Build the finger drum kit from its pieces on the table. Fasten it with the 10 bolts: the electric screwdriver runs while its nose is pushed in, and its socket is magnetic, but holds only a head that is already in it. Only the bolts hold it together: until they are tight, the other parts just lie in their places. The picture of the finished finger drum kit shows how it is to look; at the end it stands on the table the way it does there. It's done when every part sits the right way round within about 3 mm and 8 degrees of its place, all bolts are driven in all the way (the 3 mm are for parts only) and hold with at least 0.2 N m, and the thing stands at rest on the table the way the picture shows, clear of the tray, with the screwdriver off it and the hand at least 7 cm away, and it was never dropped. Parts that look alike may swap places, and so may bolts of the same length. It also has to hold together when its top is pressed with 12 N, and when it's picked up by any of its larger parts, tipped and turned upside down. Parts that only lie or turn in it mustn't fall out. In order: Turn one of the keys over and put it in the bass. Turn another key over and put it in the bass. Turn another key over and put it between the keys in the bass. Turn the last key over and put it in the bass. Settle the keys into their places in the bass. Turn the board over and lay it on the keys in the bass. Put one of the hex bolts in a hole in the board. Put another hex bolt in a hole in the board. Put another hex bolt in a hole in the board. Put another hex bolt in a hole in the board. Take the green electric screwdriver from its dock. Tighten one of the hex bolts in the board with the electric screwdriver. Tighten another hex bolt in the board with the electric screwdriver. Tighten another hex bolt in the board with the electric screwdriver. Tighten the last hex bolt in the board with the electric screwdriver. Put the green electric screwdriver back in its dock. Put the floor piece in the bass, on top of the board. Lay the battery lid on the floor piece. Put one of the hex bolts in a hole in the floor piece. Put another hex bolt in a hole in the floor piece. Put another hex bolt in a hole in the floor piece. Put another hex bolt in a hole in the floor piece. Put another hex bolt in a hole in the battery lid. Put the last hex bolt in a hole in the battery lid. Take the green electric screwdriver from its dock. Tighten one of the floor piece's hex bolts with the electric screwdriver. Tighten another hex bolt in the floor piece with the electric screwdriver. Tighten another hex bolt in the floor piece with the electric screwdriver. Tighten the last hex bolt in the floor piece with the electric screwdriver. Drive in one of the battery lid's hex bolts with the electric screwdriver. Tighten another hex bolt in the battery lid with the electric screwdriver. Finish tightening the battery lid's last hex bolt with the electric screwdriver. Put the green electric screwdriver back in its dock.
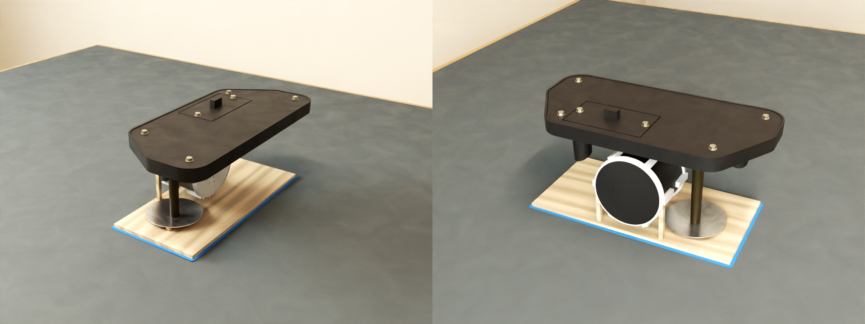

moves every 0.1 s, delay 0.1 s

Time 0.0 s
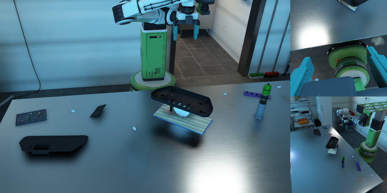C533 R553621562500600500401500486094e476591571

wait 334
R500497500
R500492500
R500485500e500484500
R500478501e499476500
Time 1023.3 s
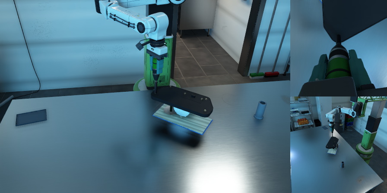C533 R517646523500600500560500420036e454580577

hold
hold
hold
hold
R499499501
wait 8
R500500500
R500501499
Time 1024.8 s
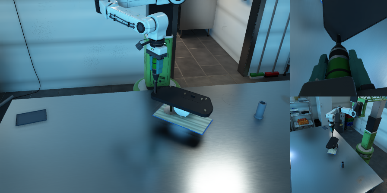C533 R516646523500600500560500420036e454580578

R500501499
R500501500
R500502500
R500504500
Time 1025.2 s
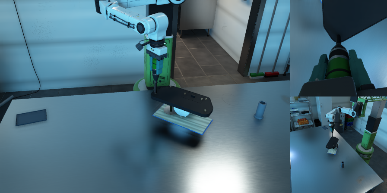C533 R516646523500600500560500420036e454580577

R500504500
R500504500
R499504500500500501500
R499504500
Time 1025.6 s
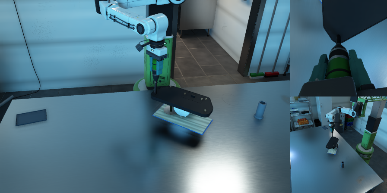C533 R516647523500600500560500420036e454581577

hold
R499503500
hold
R500503500
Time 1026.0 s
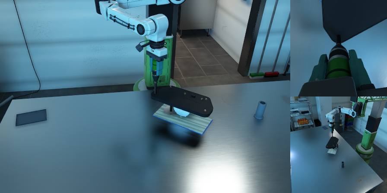C533 R516648523500600500560500420036e454581577

hold
R499504500
hold
hold
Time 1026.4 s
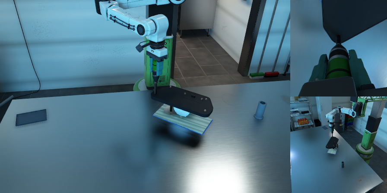C533 R516648523500600501560500420036e454581577

hold
R499504500
hold
hold
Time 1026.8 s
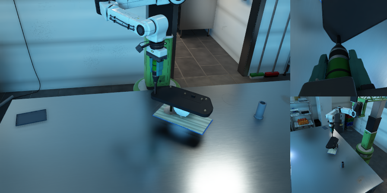C533 R516648523500600501560500420036e454581577

R500504500
hold
hold
R499504501
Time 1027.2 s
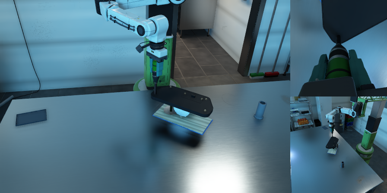C533 R516649523500600501560501420036e455581577

hold
hold
R499504500
hold
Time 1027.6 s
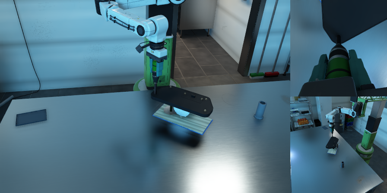C533 R516649523500600500560500420036e454582577

hold
hold
hold
hold
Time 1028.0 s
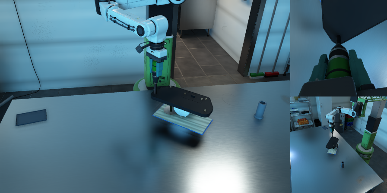C533 R516649523500600500560500420036e454582577

hold
hold
hold
hold
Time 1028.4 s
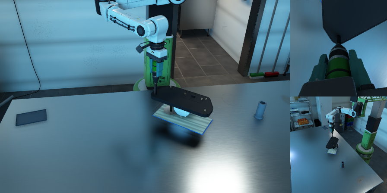C533 R516649523500600500560500420036e454582577

hold
hold
hold
hold
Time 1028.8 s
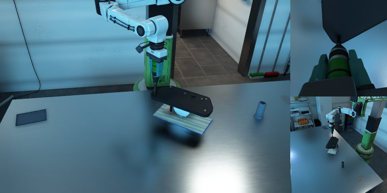C533 R516649523500600500560500420036e454582577

hold
hold
hold
hold
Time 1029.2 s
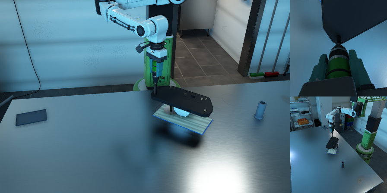C533 R516649523500600500560500420036e454582577

hold
hold
hold
hold
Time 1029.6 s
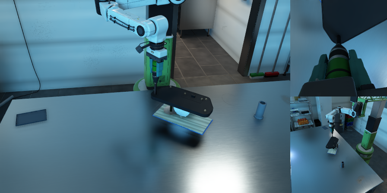C533 R516649523500600500560500420036e454582577

hold
R499500500
R499495500
R501488502
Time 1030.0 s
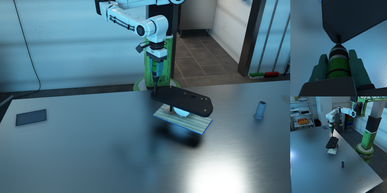C533 R516648523500600500560500420036e454581577

R503480504
R512475510e500490496
R524479518
R532486524
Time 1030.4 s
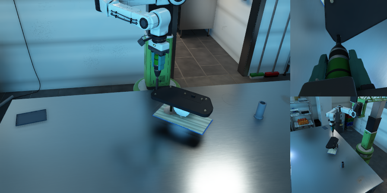C533 R522640527500600500560500420036e455578576

R533491525
R531497524
R526499520
R519501515
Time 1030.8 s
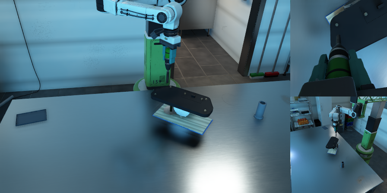C533 R534638537499600500560500420036e458576568

R512503509
R506503505
hold
hold
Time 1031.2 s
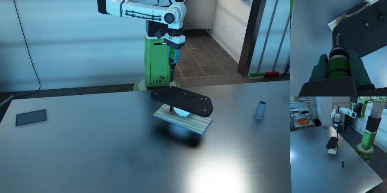C533 R538640539500600500560500420036e459577565

R500499500
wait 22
R500501500
R499505499
R498508498
R498509498
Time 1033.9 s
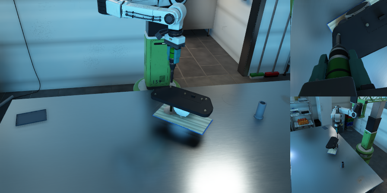C533 R537641539500600500560500420036e459579566

R498509499
R499508500
R500506501
hold
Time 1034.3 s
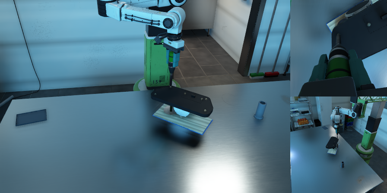C533 R537646539500600500560500420036e459581566

hold
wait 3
R500499500
R500500499
R500501499
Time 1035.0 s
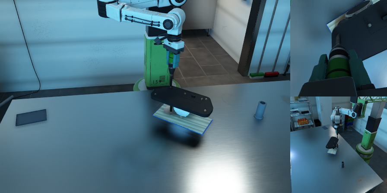C533 R537646539500600500560500420036e459581566

R500501500
R499501501
R499503501
hold
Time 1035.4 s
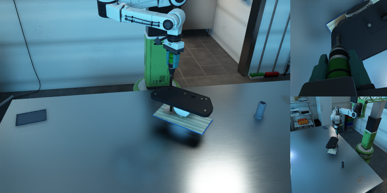C533 R537646539500600500560500420036e459582566

R500504500
R500505500
hold
R499504500
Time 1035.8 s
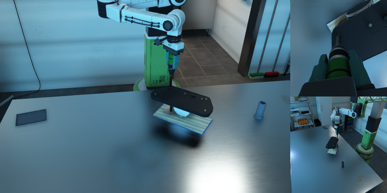C533 R537647539500600500560500420036e459582566

hold
R500503500
hold
R500503500
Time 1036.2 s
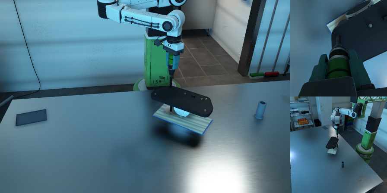C533 R537648539500600500560500420036e459582566

hold
R500503500
hold
R500503500
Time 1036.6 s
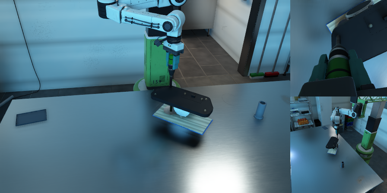C533 R537648539500600500560500420036e459583566

hold
R500504500
hold
hold
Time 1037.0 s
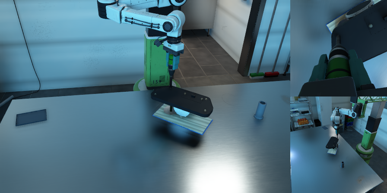C533 R537648539500600500560500420036e459583566

R499503500
R499504500
hold
R500504500
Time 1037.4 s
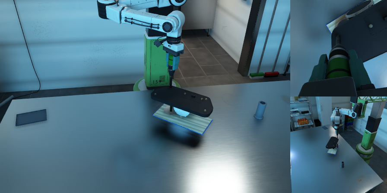C533 R537649539500600500560500420036e459583567

hold
R500504500
hold
R500504500
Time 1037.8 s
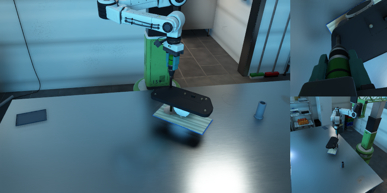C533 R537649539500600500560500420036e459583566

hold
hold
hold
hold
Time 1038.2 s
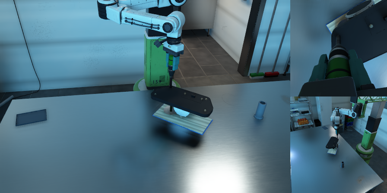C533 R537649539500600500560500420036e459583566

hold
hold
hold
hold
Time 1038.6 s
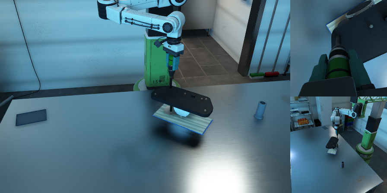C533 R537649539500600500560500420036e459583566

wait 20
R500500500
R500494500
R501487497
R504480493
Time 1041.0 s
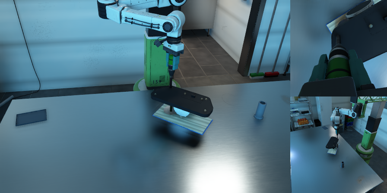C533 R537647538500600500560501420036e459582566

R511477484
R520480473
R526484464
R528487460
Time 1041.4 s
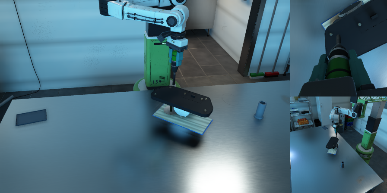C533 R543639530500600501560501420036e466577554

R530489458
R530491457
R530495457
R530499457
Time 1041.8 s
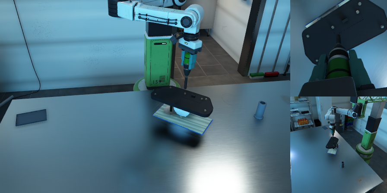C533 R555635512499600501560501420036e480575539

R529502459
R527504462e532507477
R523505467
R519504473
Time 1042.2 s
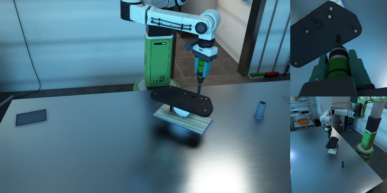C533 R567637495500600501560501420036e494577529

R513503481
R508506489
R504505494
hold
